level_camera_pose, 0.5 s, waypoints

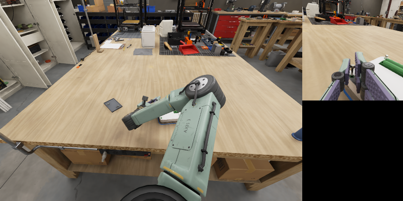R 37 505 581, 55 15 82, 83 -9 -55, 8. Base. Camera 566, 0 66 75, 100 0 0
R509626395555515582583491445008 B500500500

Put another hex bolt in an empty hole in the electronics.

R509627395555516582583492446006
